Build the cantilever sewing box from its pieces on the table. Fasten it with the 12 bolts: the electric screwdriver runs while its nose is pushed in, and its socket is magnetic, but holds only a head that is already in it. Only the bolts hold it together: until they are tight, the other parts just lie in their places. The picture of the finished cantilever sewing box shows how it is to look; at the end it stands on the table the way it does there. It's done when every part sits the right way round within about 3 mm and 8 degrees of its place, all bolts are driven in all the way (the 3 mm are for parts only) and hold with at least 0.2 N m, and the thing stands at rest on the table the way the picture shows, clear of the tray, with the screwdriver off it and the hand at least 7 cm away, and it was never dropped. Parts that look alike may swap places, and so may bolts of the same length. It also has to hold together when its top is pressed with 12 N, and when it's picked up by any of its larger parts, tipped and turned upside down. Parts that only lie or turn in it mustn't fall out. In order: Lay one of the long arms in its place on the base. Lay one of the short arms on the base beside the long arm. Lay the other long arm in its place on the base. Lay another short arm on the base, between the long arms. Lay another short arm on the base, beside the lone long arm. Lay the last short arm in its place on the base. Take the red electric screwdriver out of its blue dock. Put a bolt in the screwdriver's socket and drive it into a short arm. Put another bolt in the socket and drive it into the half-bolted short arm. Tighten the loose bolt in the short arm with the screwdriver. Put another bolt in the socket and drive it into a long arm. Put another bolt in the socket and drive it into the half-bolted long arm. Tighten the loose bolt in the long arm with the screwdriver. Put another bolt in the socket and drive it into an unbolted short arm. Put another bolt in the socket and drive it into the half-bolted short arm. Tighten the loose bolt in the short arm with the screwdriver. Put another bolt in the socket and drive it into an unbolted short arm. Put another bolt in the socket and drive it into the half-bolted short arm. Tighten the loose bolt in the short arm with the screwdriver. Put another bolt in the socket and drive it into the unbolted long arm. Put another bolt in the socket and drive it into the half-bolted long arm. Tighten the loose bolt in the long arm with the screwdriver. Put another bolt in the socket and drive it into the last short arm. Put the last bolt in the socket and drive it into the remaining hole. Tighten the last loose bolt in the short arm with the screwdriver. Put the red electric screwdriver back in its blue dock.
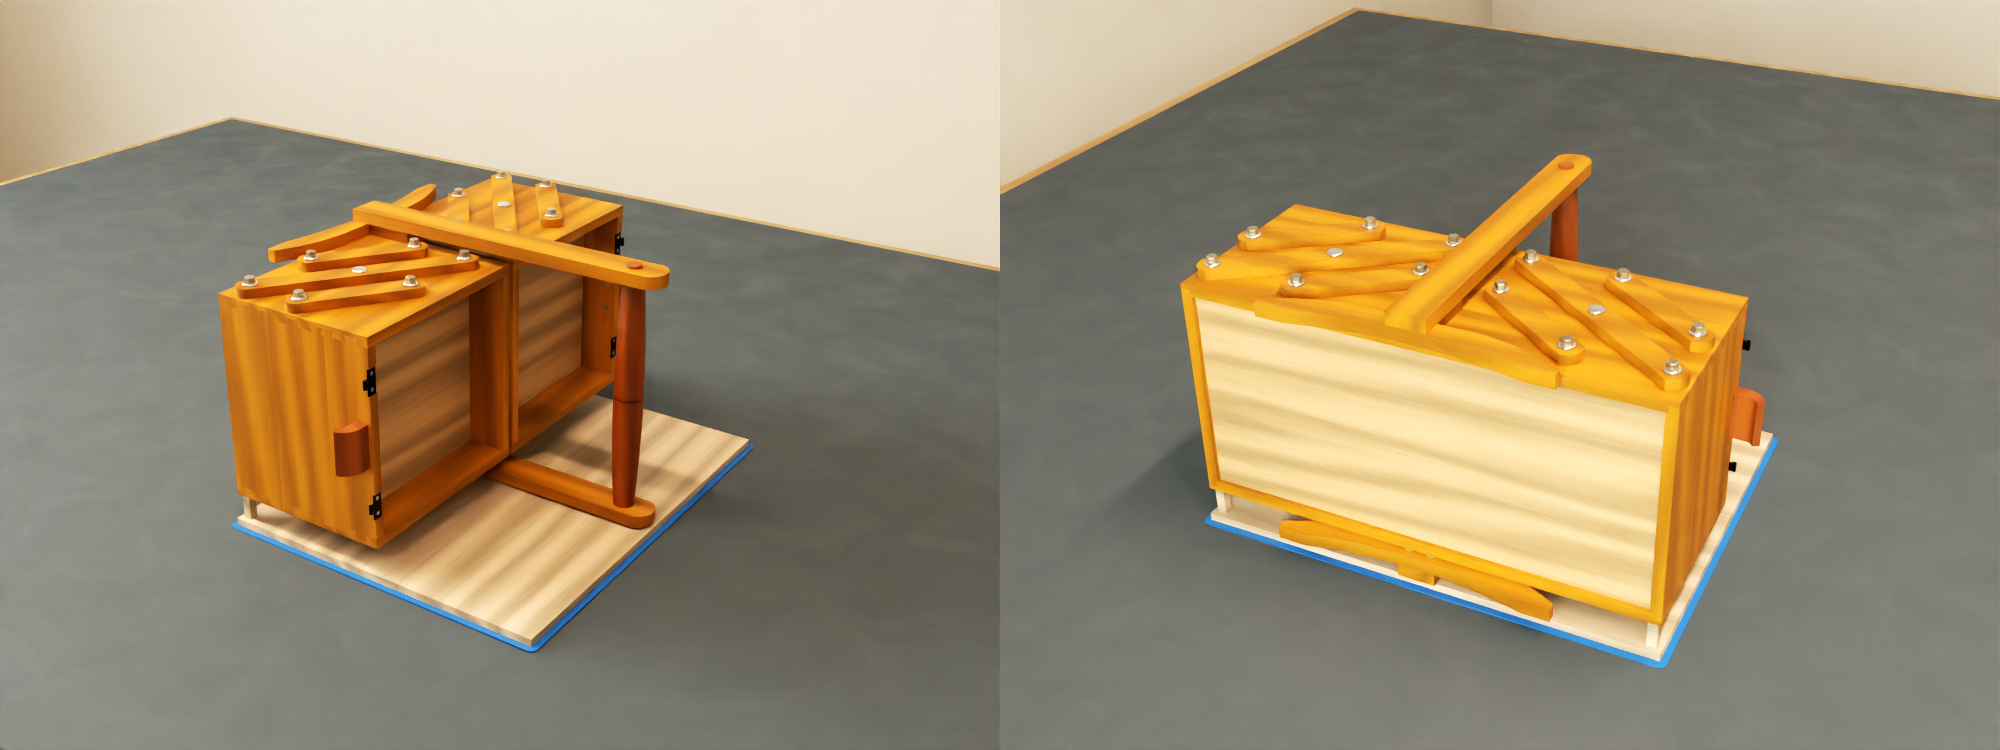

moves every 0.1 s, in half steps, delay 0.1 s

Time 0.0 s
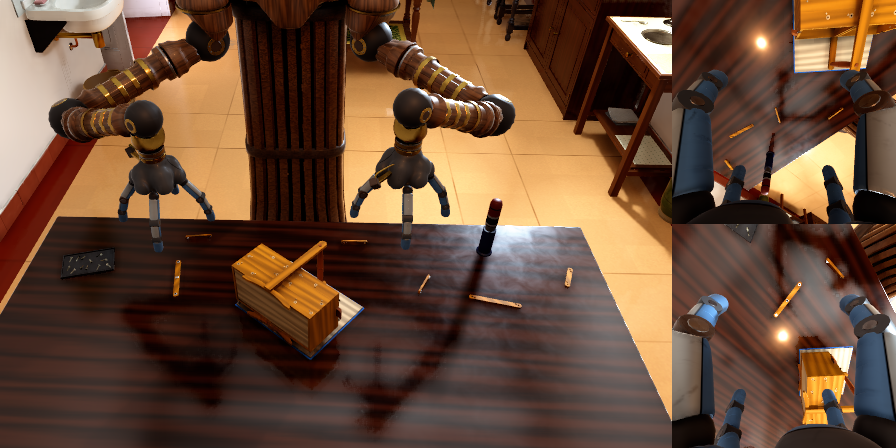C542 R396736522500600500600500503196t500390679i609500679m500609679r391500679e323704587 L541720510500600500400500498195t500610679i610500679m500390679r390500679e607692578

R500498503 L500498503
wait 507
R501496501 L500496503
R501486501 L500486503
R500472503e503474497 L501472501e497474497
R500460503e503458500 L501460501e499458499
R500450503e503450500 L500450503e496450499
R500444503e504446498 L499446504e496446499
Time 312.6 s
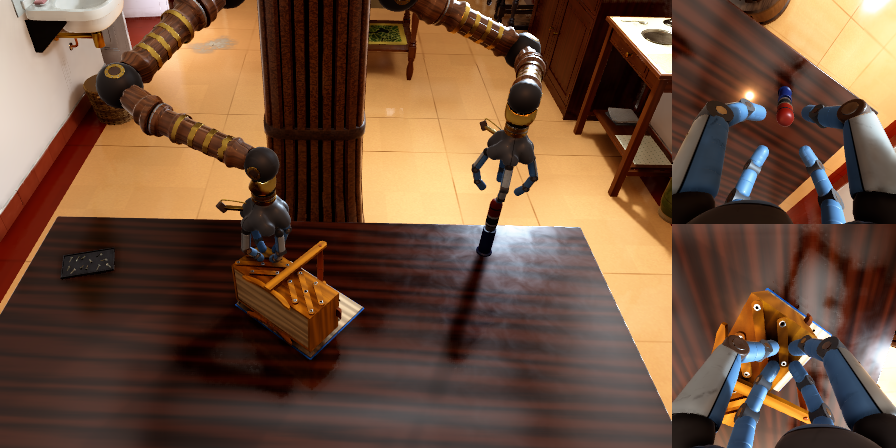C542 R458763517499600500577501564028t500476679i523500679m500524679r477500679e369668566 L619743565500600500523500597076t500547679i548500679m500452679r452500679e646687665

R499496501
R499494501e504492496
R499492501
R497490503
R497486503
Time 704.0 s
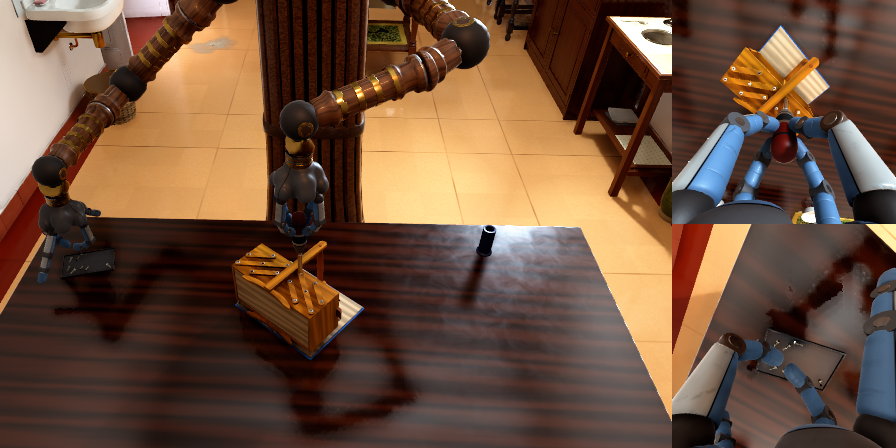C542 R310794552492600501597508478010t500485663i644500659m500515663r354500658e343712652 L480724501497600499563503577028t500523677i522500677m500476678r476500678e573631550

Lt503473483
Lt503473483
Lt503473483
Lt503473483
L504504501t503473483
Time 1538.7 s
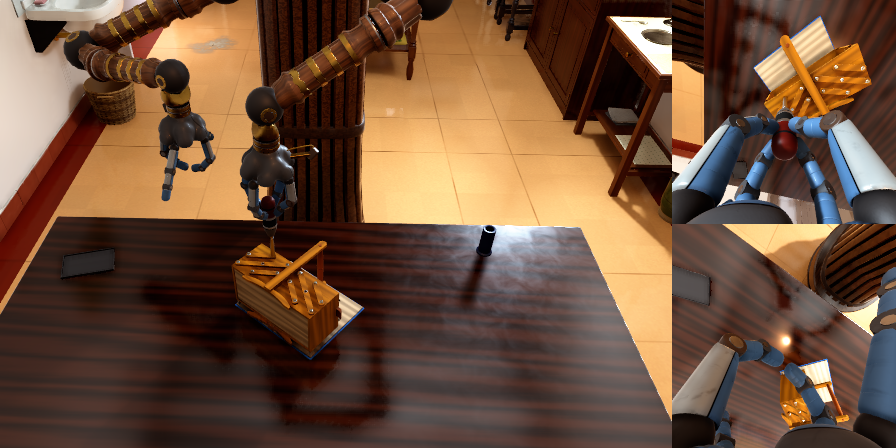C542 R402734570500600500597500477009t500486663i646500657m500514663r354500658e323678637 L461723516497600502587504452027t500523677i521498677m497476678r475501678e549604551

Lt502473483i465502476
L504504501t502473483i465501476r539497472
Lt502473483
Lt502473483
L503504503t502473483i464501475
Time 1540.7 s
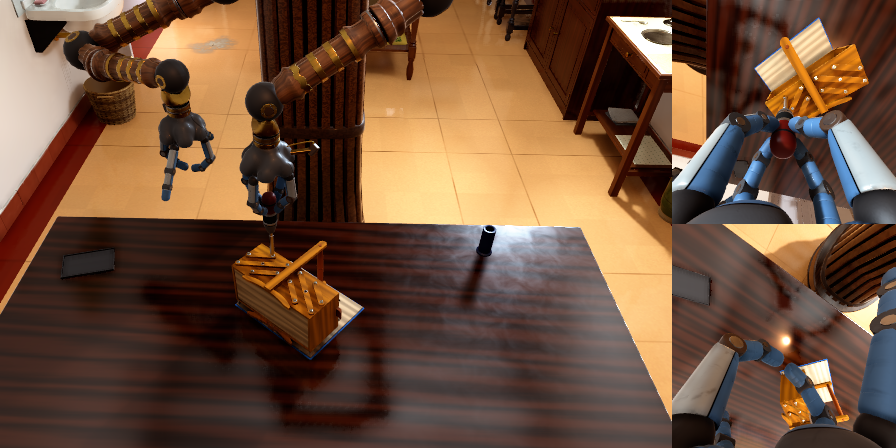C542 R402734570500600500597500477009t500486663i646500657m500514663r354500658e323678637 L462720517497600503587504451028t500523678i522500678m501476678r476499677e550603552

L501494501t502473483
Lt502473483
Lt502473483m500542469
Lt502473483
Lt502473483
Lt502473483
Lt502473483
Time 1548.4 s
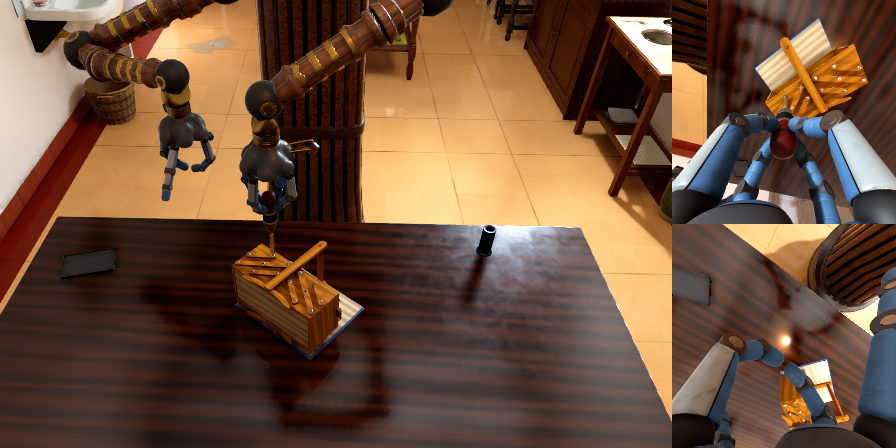C542 R402735570500600500597500477009t500486663i646500657m500514663r354500658e323678637 L462719516497600503587504451028t500523677i522499677m500476678r476500677e550602552

L468476506t502473483r537498475
L454484506t502473483
L451490506500500497500t502473483
L455492505t502473482
L465492506t502473483
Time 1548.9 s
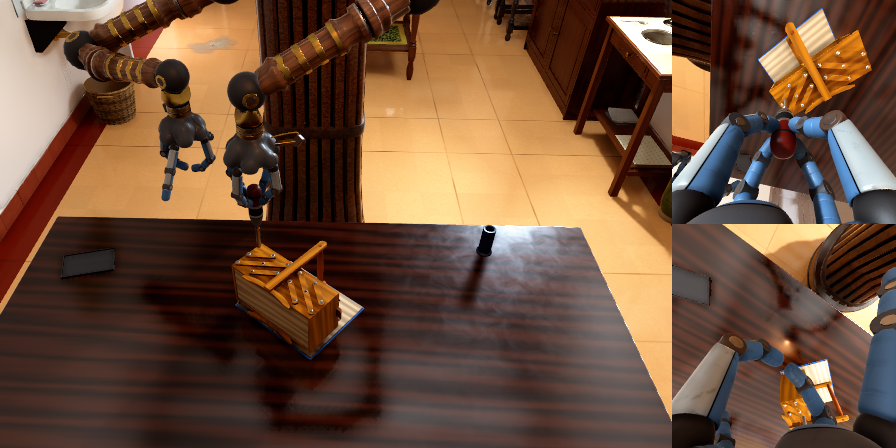C542 R402735570500600500597500477009t500486663i646500657m500514663r354500658e323678637 L452715517498600503587503451028t500523677i522499677m500476678r476499678e542602552

L476494505t502473483
L489502506t502473483
L497506506t502473483
Lt502473483
Lt502473483
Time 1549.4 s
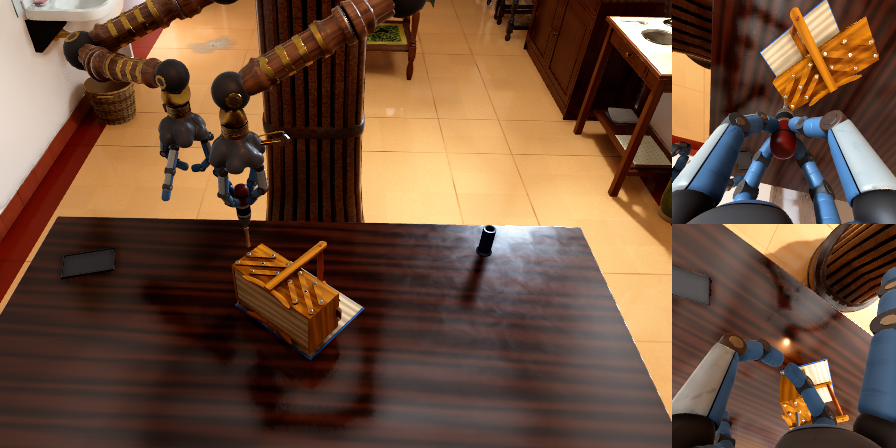C542 R402734570500600500597500477009t500486663i646500657m500514663r354500658e323678637 L445716518499600503587503451028t500523677i522499677m500476678r476499678e536604552

Lt502473483
Lt502473483
Lt502473483
Lt502473483
Lt502473483
Lt502473483
Lt502473482
Lt502473482
Lt502473483
Lt502473483
Lt502473483
Lt502473482
Lt502473482
Lt502473483
Lt502473483
Lt502473482
Lt502473482
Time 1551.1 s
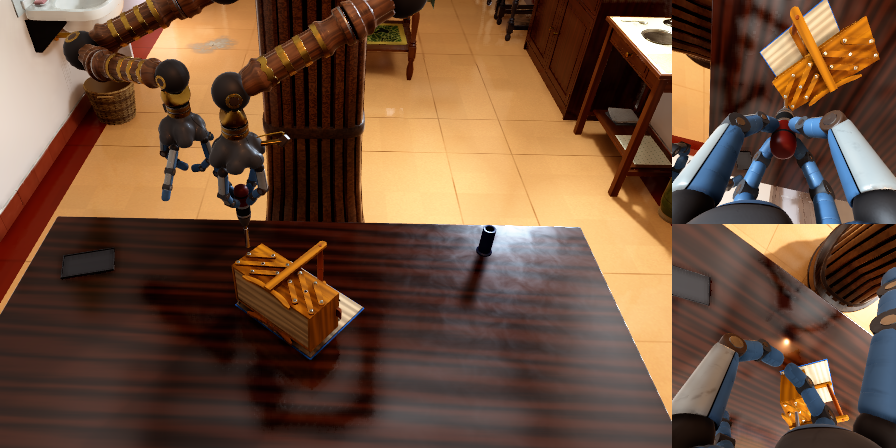C542 R402735570500600500597500477009t500486663i646500657m500514663r354500658e323678637 L445716518498600503587503451028t500523677i522499677m500476678r476499678e536604552

Lt502473482
Lt502473483
Lt502473483
Lt502473482
Lt502473482
Lt502473482
Lt502473482
Lt502473483
Lt502473483
Lt502473482
Lt502473482
Lt502473482
Lt502473483
Lt502473483
Lt502473483
Lt502473483
Lt502473483
Lt502473483
Lt502473483
Lt502473483
Lt502473483
Lt502473483
Lt502473483
Lt502473483
Lt502473483
Lt502473483
Lt502473483
Lt502473483r537499476
Lt502473483
Lt502473483
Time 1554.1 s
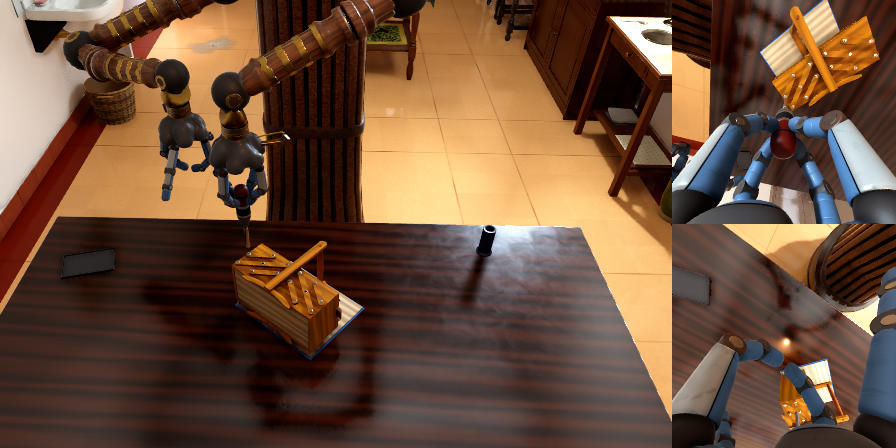C542 R402735570500600500597500477009t500486663i646500657m500514663r354500658e323678637 L445716518498600503587503451028t500523678i522499677m500476678r476500678e536604552

Lt502473482m500543468
Lt502473482
Lt502473482r537498475
Lt502473483
Lt502473482m501542469
Lt502473482
Lt502473483
Lt502473482m501543468
Lt502473482
Lt502473482m501542469
Lt502473482
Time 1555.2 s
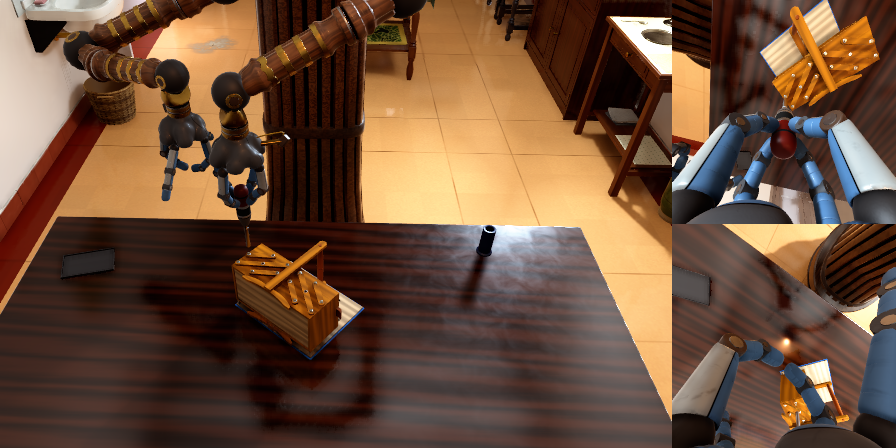C542 R402735570500600500597500477009t500486663i646500657m500514663r354500658e323678637 L445716518498600503587503451028t500523677i522499677m500476678r476500678e536604552

Lt502473483i462501472
Lt502473483
Lt502473482m501543468
Lt502473482
Lt502473482
Lt502473482
Lt502473482
Lt502473482i462500472
Lt502473482
Lt502473483
Lt502473482
Lt502473482
Lt502473482
Lt502473482
Lt502473482
L500502503t502473482m501542469
L500510503t502473482
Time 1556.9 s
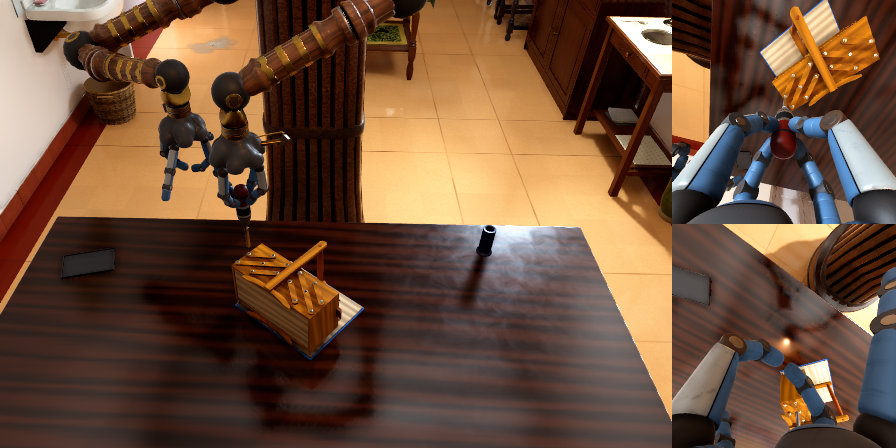C542 R402735570500600500597500477009t500486663i646500657m500514663r354500658e323678637 L445716518498600503587503451028t500523677i522500677m500476678r476500678e536604552

L500514503t502473483
L503512503t502473482m501543468
L503510503t502473482
L503508503t502473482
Lt502473482m501542469
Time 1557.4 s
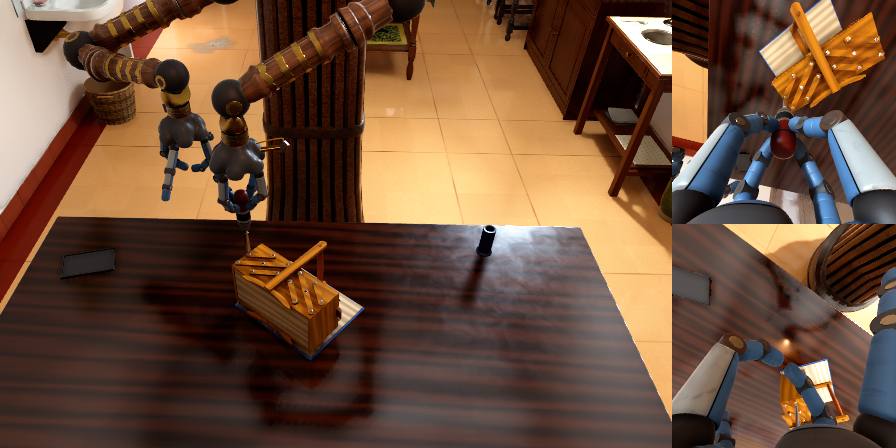C542 R402735570500600500597500477009t500486663i646500657m500514663r354500658e323678637 L445720518498600503587503451028t500523677i522500677m500476678r476500678e535606551

Lt502473482
Lt502473482
Lt502473482
Lt502473482
Lt502473482
Lt502473482
Lt502473482
Lt502473482
Lt502473482
Lt502473482
Lt502473482
Lt502473482
Lt502473482
Lt502473482
Lt502473482
Lt502473482
Lt502473482
Lt502473482
Lt502473482
Lt502473482
Lt502473482
Lt502473482r538499474
Lt502473482
Lt502473482
Lt502473482
Lt502473482
Lt502473482
Lt502473482
L503498503t502473482
L504502501t502473482
L504504501t502473482
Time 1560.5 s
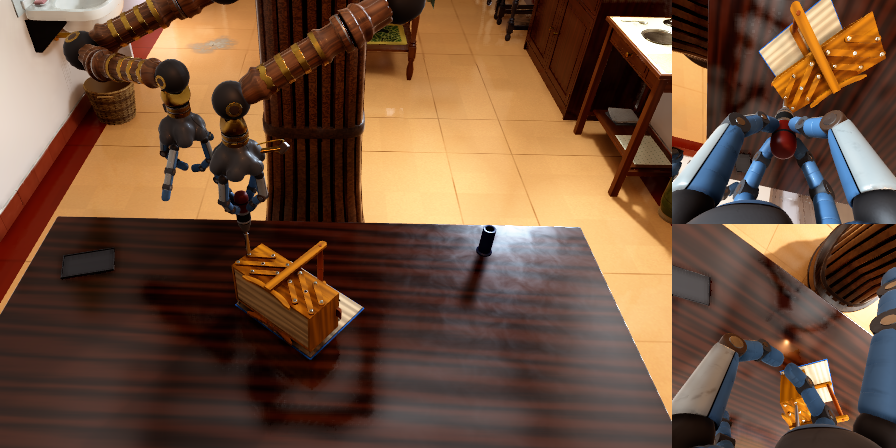C542 R402735570500600500597500477009t500486663i646500657m500514663r354500658e323678637 L445721518498600503587503451028t500523677i522500677m500476678r476500678e535606551

L503502503t502473482
L503500503t502473482
L501502501t502473482
L501504501t502473482
Lt502473482
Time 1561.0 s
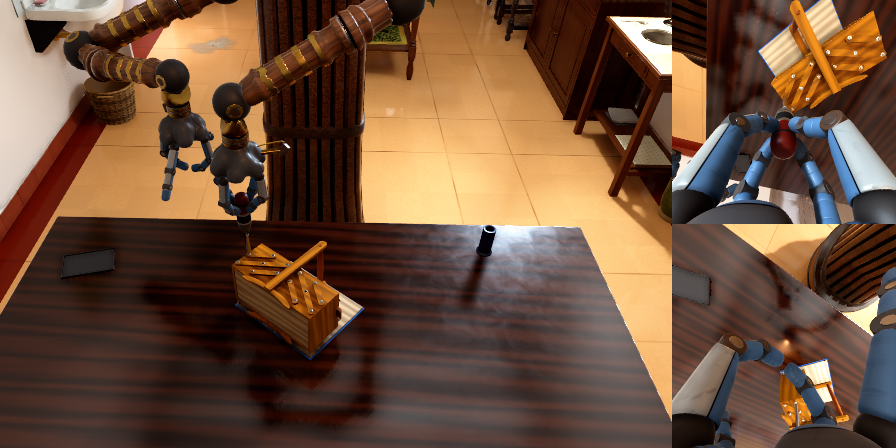C542 R402734570500600500597500477009t500486663i646500657m500514663r354500658e323678637 L445722517498600503587503451028t500523677i522500677m500476678r476500678e535607551

Lt502473482
L503504503t502473482
Lt502473482
Lt502473482i462500473
Lt502473482
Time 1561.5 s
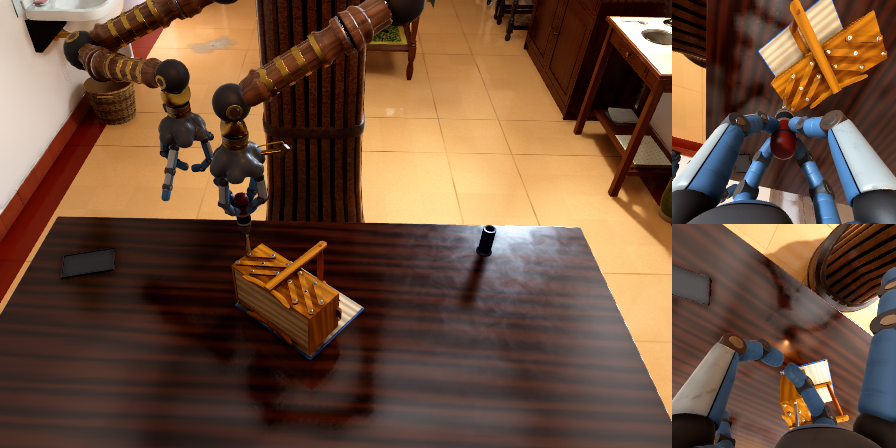C542 R402735570500600500597500477009t500486663i646500657m500514663r354500658e323678637 L445722517498600503587503451028t500523677i522499677m500476678r476500678e535608551

L503504503t502473483
Lt502473482
Lt502473482
Lt502473482
L503502503t502473482
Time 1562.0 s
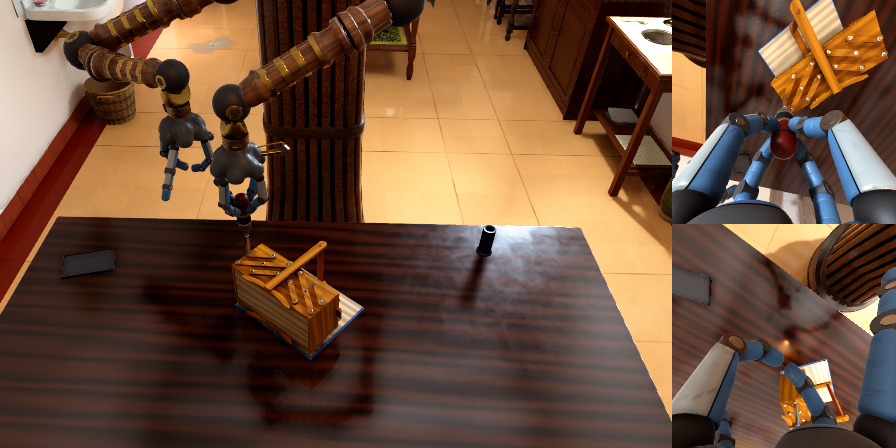C542 R402734570500600500597500477009t500486663i646500657m500514663r354500658e323678637 L445722517498600503587503451028t500523677i522499677m500476678r476500678e535608551

Lt501473482
Lt501473482
Lt501473482
L503504503t501473482
Lt501473482
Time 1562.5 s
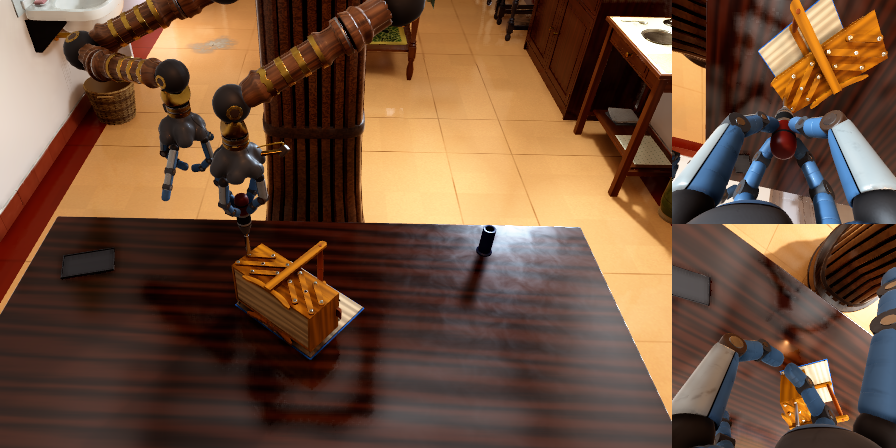C542 R402735570500600500597500477009t500486663i646500657m500514663r354500658e323678637 L445722517498600503587503451028t500523677i522499677m500476678r476500678e535608551

Lt501473482
Lt501473483
Lt501473483
Lt501473483
Lt501473482
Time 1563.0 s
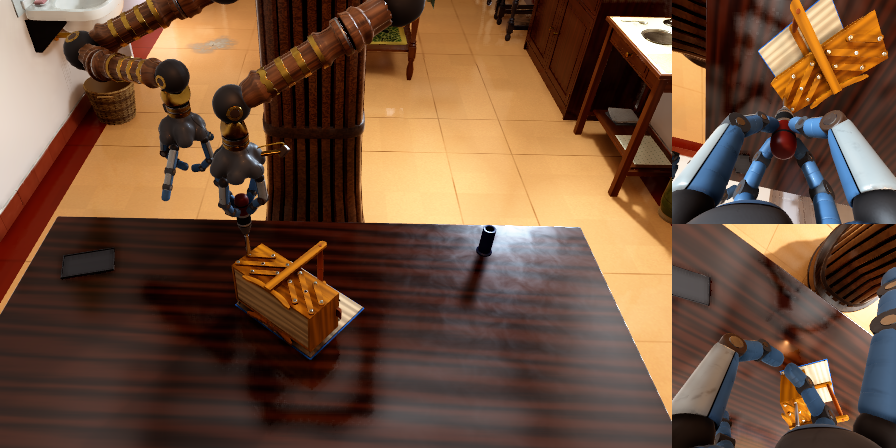C542 R402735570500600500597500477009t500486663i646500657m500514663r354500658e323678637 L445723517498600503587503451028t500523677i522499677m500476678r476500678e535608551

L503504503t501473482
Lt501473483
Lt501473483
Lt501473483
Lt501473483
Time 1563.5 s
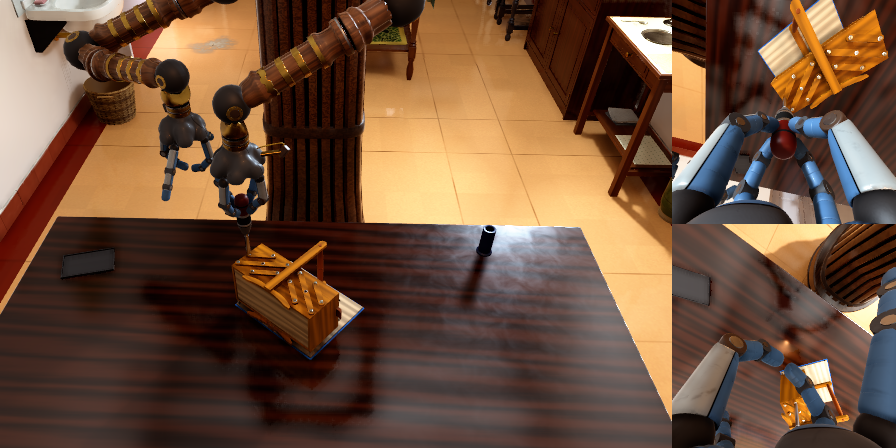C542 R402734570500600500597500477009t500486663i646500657m500514663r354500658e323678637 L445723517498600503587503451028t500523677i522499677m500476678r476500678e535608551

L503504503t501473483
Lt501473483
Lt501473483
Lt501473483
L503504503t501473483
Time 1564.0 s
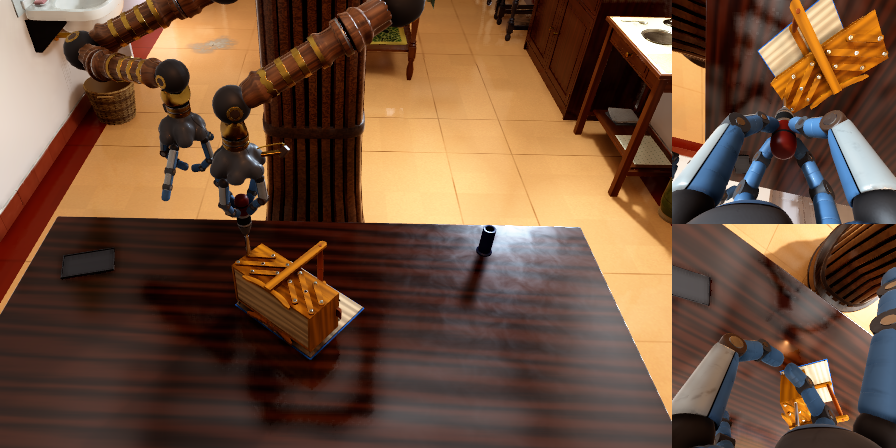C542 R402734570500600500597500477009t500486663i646500657m500514663r354500658e323678637 L445723517498600503587503451028t500523677i522499677m500476678r476500678e535608550

Lt501473483
Lt501473483
Lt501473483
L502504504t501473483
Lt501473483
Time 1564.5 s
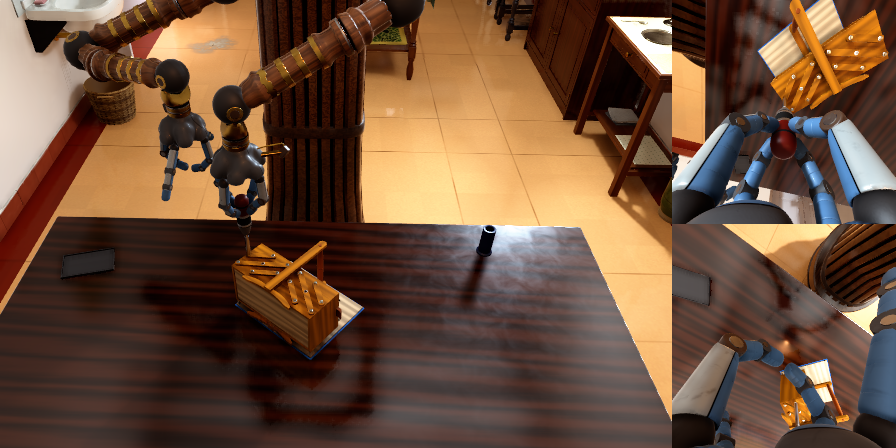C542 R402734570500600500597500477009t500486663i646500657m500514663r354500658e323678637 L445723517498600503587503451028t500523677i522499677m500476678r476500678e535608550

Lt501473483
L503504503t501473483
Lt501473483
Lt501473483
L503504503t501473482i464505473m506542469r539494473
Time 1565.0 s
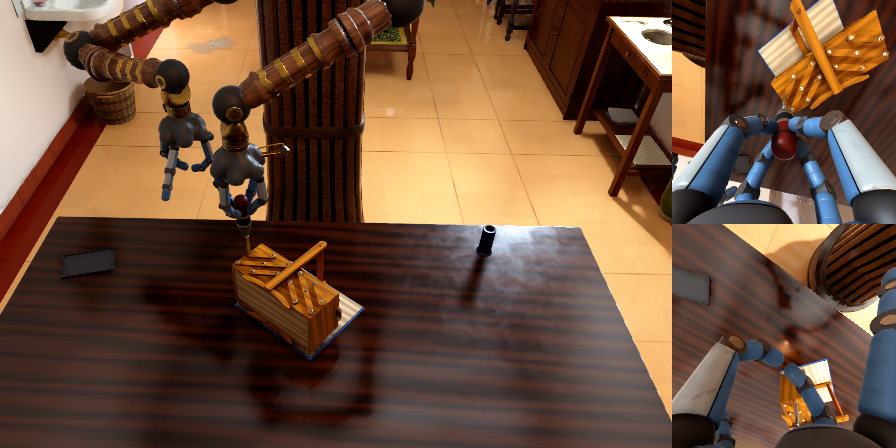C542 R402734570500600500597500477009t500486663i646500657m500514663r354500658e323678637 L445723518498600503587503452027t500523677i520496677m495476678r474503678e534608550

Lt501473483i465507474m509542469r540492473
Lt501473483i464504474m505542469r540495473
Lt501473482
Lt501473482i462501473m500542469r538498474
Lt501473482
